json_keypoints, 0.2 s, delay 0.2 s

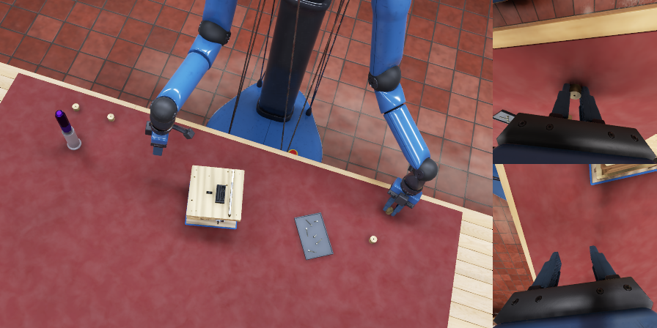R 511 -307 141, 3 -12 -99, 97 23 0, 56. L 430 500 19, 32 -11 -94, 29 96 -1, 22. Base. Camera 1170 51 1660, -41 -4 -91, -29 95 9
{"right": {"points": [507.0, -292.5, 260.4, 473.9, -315.9, 141.2, 547.6, -298.5, 141.4]}, "left": {"points": [392.6, 513.4, 132.5, 436.6, 520.2, 19.1, 424.4, 480.5, 19.6]}, "base": [0.0, 0.0, 0.000]}

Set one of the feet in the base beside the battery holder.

{"right": {"points": [470.4, -372.1, 240.4, 441.9, -400.2, 122.2, 509.0, -385.0, 122.4]}, "left": {"points": [392.8, 513.2, 132.4, 435.2, 515.4, 19.1, 425.9, 485.2, 19.5]}, "base": [0.0, 0.2, 0.000]}
